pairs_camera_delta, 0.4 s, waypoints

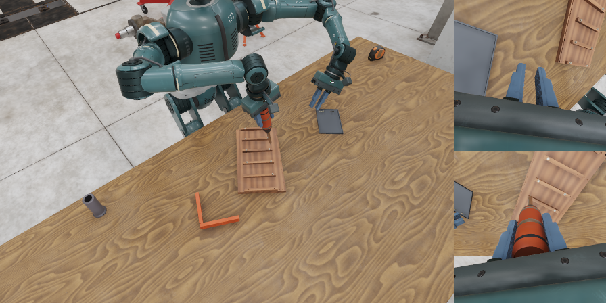R 121 -105 881, 25 51 82, -77 62 -16, 36. L 349 -184 1092, -37 82 44, -92 -28 -26, 17. Base. Camera 851, -7 -64 -76

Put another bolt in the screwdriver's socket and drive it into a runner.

R: position x=-43 y=+52 z=-22 rotation rx=-1.2 ry=+8.3 rz=+24.4 grip=-36 | L: position x=+28 y=-8 z=+20 rotation rx=+13.6 ry=-14.8 rz=-17.3 | base forward=+0 left=+0 turn_left=+0.0
